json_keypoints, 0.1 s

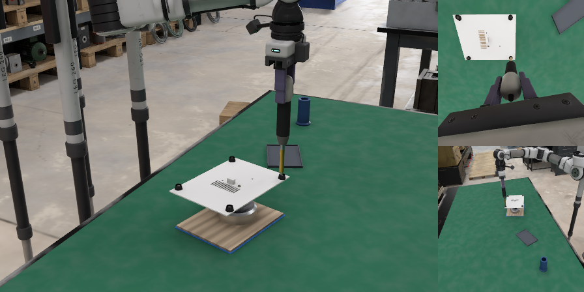R 749 -182 295, 0 0 -100, 0 100 0, 35. Base. Camera 1153 -1236 670, -43 81 -40, 88 47 -1
{"arm": {"points": [748.3, -181.8, 415.2, 748.7, -209.1, 295.2, 748.5, -154.5, 295.2]}, "base": [0.0, 0.0, 0.000]}

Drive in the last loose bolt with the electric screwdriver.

{"arm": {"points": [748.2, -181.9, 414.3, 748.6, -191.9, 294.3, 748.5, -171.7, 294.3]}}
